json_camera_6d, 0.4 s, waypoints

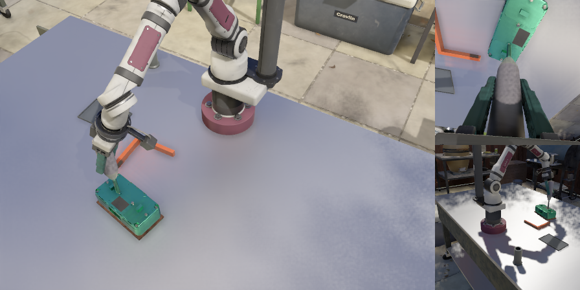R -260 38 935, -31 50 81, -36 72 -59, 38. Camera 936, -1 -64 -77
{"arm": {"position": [-0.260, 0.038, 0.935], "rotation": [0.878, 0.477, 0.044, -0.363, 0.722, -0.589], "gripper": 0.038}}

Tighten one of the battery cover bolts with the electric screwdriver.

{"arm": {"position": [-0.260, 0.037, 0.934], "rotation": [0.878, 0.478, 0.039, -0.364, 0.718, -0.593], "gripper": 0.028}}
